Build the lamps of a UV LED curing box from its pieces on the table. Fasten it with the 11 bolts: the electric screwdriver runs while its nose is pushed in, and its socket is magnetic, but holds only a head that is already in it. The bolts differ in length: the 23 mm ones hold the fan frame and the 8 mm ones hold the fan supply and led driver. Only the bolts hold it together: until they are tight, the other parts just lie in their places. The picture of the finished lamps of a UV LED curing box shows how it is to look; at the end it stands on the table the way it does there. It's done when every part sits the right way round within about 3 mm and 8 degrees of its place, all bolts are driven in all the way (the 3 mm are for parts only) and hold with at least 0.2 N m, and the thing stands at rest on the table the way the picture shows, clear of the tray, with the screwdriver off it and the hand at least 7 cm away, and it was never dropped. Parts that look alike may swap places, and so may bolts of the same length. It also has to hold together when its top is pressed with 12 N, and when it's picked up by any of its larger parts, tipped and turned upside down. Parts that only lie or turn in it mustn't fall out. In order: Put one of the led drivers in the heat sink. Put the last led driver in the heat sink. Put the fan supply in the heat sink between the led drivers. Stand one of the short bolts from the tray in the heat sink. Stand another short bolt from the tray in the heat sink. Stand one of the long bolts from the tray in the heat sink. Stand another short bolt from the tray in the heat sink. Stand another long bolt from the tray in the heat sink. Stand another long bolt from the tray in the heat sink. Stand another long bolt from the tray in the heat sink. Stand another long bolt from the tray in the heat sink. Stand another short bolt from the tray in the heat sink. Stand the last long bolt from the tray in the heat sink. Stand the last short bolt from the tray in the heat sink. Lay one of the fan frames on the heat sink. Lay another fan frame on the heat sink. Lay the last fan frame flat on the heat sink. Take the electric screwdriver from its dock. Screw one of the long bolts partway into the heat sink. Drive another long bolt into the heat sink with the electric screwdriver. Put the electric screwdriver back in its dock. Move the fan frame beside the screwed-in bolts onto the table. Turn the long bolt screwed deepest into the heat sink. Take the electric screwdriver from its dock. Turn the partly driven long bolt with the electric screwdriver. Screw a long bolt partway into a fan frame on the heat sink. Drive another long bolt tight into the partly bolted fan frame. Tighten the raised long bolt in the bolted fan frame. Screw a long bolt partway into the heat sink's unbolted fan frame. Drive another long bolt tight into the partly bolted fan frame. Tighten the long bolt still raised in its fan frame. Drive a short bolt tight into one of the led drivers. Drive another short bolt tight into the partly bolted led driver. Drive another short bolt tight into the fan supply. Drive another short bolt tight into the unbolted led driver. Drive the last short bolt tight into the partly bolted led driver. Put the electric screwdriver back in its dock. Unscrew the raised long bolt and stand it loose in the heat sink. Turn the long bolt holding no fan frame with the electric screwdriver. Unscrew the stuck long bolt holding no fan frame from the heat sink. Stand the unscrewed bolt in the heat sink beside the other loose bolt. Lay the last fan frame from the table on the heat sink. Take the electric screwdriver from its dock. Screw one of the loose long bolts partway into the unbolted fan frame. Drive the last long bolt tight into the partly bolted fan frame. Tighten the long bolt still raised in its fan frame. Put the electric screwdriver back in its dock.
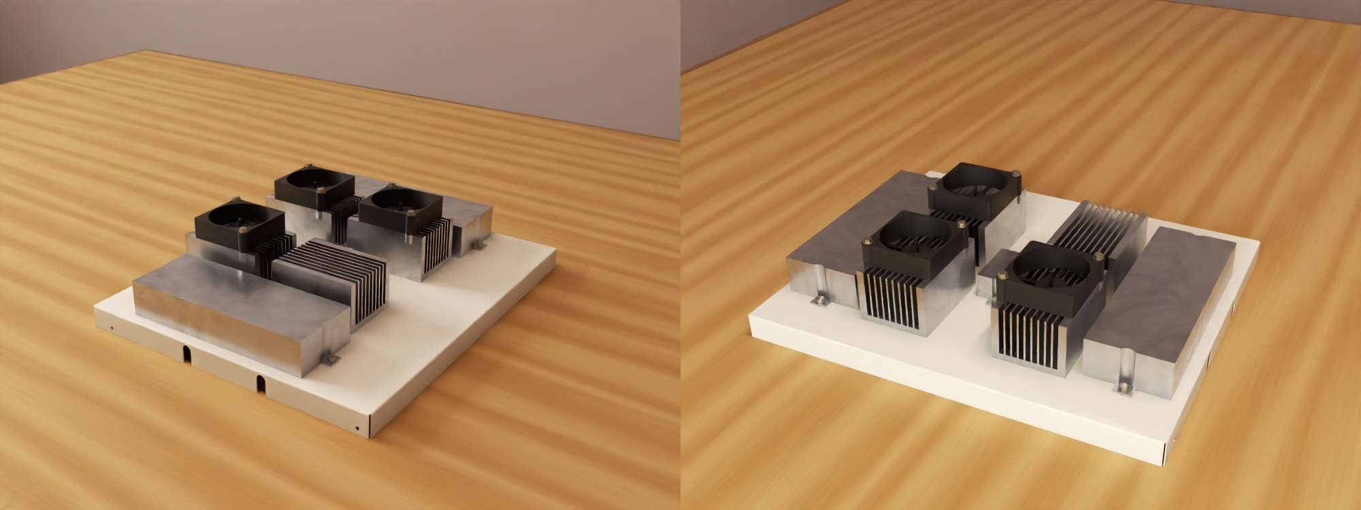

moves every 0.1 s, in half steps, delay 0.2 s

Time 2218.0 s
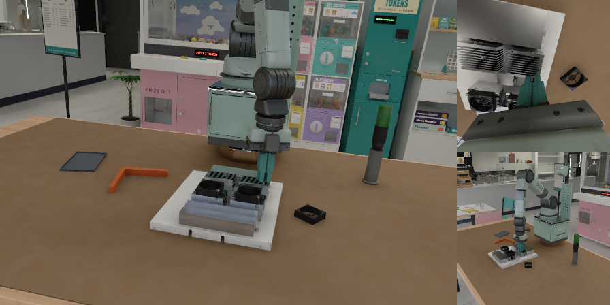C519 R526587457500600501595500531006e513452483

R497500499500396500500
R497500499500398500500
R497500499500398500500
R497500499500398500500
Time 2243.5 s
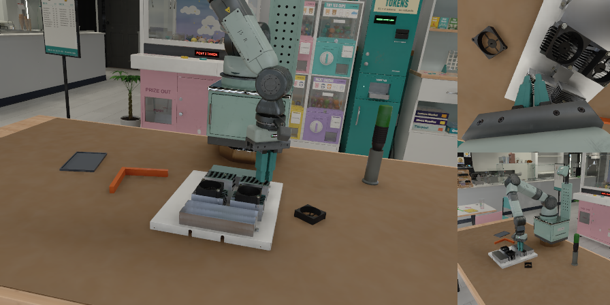C519 R526586456500600500409500459020e481464482

hold
hold
R500500500500502500500e494506499
R500500500500512500500
R500502500500526500500
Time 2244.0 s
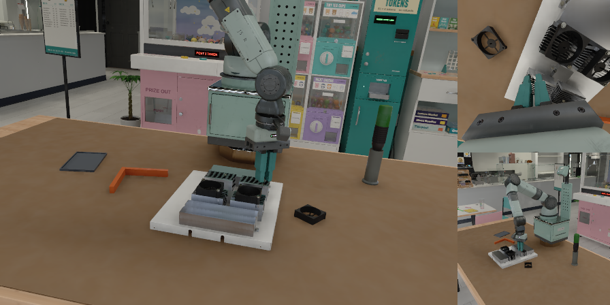C519 R526586457500600500409500459011e481465482

R500500500500544500500
R500500500500562500500
R500500500500580500500
R500500500500594500500
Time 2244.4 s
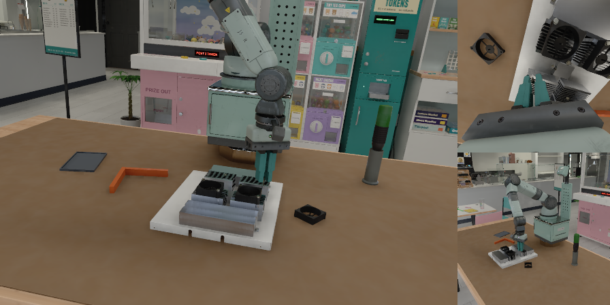C519 R526586456500600500402500481011e483463482

R500500500500602500500
R500500500500602500500
R500500500500604500500
R500500500500606500500e530486501
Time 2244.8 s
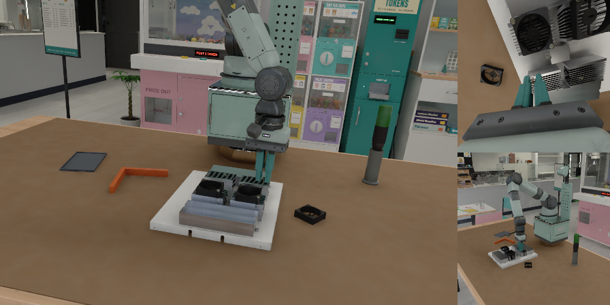C519 R526586457499600500411500546011e489460482

R500500500500602500500
R500500500500604500500
R502500499500604500500
R501500502502604499500
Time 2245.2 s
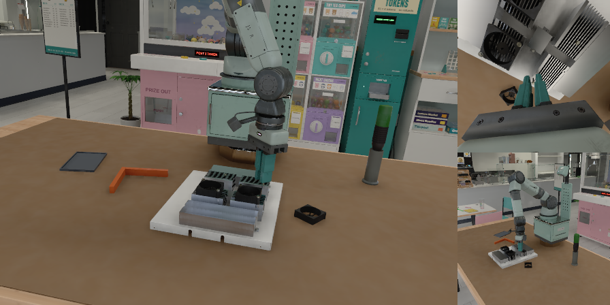C519 R526587456499600500465500594011e496456482

R500500500500604500500
R498500501500602500500
R500500500500604500500
R500498500500604500500
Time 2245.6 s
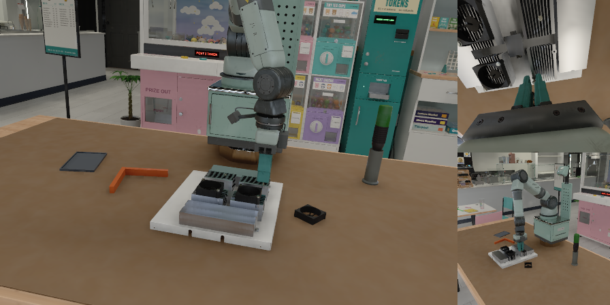C519 R526587456500600500538500593011e504454483

R502498499500602500500
R500500500500604500500
R500500500500602500500
R500500500500600500500
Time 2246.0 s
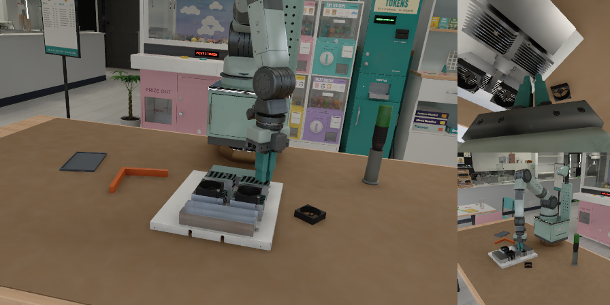C519 R526586457500600500591500542011e512452484

R500500500500602500500
R500500500500602500500
R500500500500604500500
R500500500500604500500
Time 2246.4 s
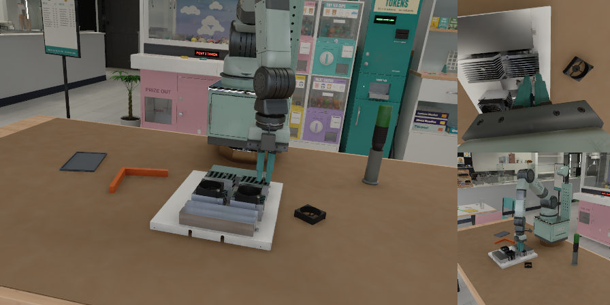C519 R526586456500600500596500471011e519451484

R500500500500602500500
R500500500500600500500
R500500500500604500500
R500500500500602500500
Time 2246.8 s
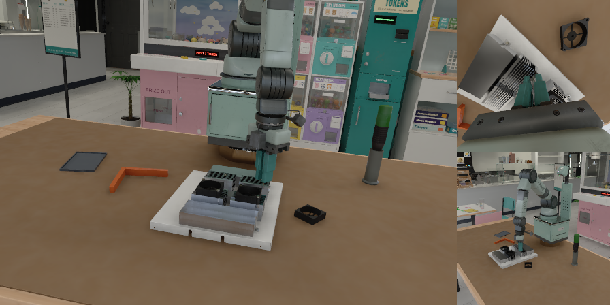C519 R526586456500600500551500414011e525451485

R500500500500602500500
R498502501500604500500e521502503
R498500501500604500500
R500500500500600500500
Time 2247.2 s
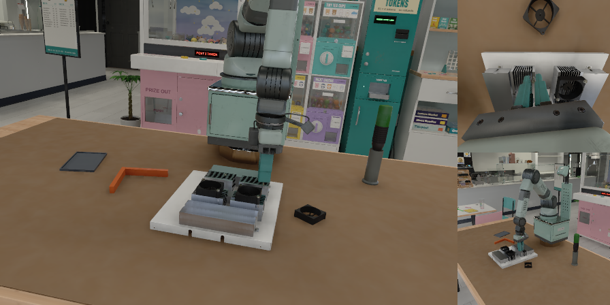C519 R526586456500600500479500402011e530452486

R500500500500592500500
R500500500500576500500
R500500500500568500500
R500500500500560500500
